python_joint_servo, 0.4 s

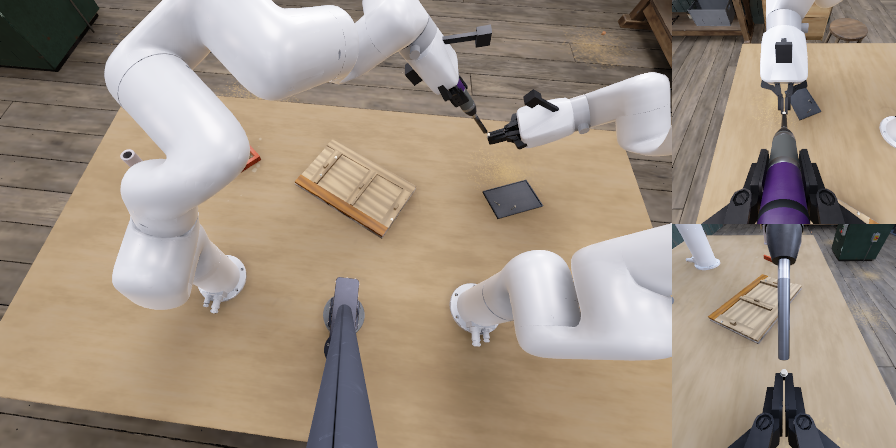R joints 92 -23 -114 125 32 71 -127, 472 -348 178, 0 82 -57, 100 0 0, 2. L joints 84 23 -49 97 69 53 -85, 472 -195 305, 0 -73 -69, -100 0 0, 29. Camera -100 7 785, 41 5 -91, 12 -99 0
right.servo_j([1.601, -0.398, -1.992, 2.181, 0.550, 1.240, -2.222])
right.gripper.move(0.002)
left.servo_j([1.474, 0.398, -0.851, 1.688, 1.206, 0.929, -1.486])
left.gripper.move(0.029)

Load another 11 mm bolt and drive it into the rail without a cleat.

right.gripper.move(0.000)
left.servo_j([1.467, 0.419, -0.835, 1.679, 1.227, 0.917, -1.492])
left.gripper.move(0.000)
